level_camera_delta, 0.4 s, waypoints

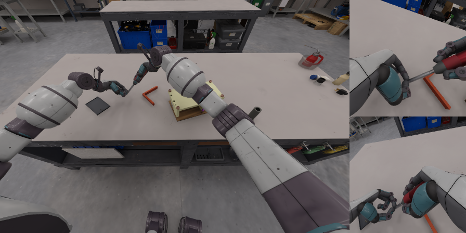R -238 459 614, -67 67 -31, -9 35 93, 22, tips 19 35 153, 33 77 155, 9 77 154. L -315 540 578, 71 70 -5, 28 -34 -90, 0, tips 21 -49 133, 27 -68 137, 9 -55 85. Base. Head 8 54. Camera 599, 0 81 59, 100 0 0

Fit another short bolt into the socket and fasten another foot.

R498500499500500500485t505527491i498486496m501492497 L501499500500500500508t504511500i499492499m500500507 B500500500 E499500
